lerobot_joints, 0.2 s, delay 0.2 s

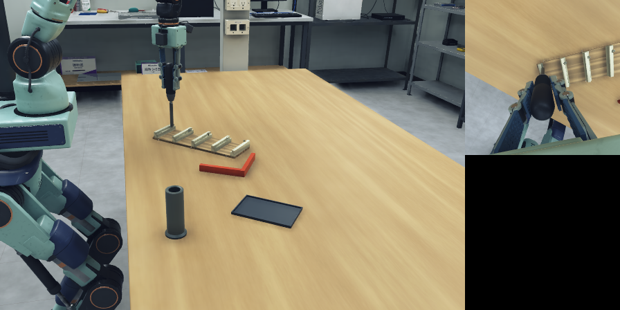R joints 13 25 53 113 -24 54 4, 395 216 936, 0 1 -100, 75 -67 -1, 32. Torso joints 305. Base. Camera 250 -1295 1330, 21 89 -40, 97 -22 2
{"j1.pos": 13.4, "j2.pos": 24.8, "j3.pos": 53.0, "j4.pos": 113.5, "j5.pos": -24.3, "j6.pos": 53.5, "j7.pos": 3.7, "grip.pos": 23, "t1.pos": 304.9, "forward.pos": 0.0, "left.pos": 0.0, "turn_left.pos": 0.0}

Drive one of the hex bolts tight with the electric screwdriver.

{"j1.pos": 13.0, "j2.pos": 25.0, "j3.pos": 52.6, "j4.pos": 113.8, "j5.pos": -24.9, "j6.pos": 53.0, "j7.pos": 4.1, "grip.pos": 0, "t1.pos": 304.6, "forward.pos": 0.1, "left.pos": -0.3, "turn_left.pos": 0.0}
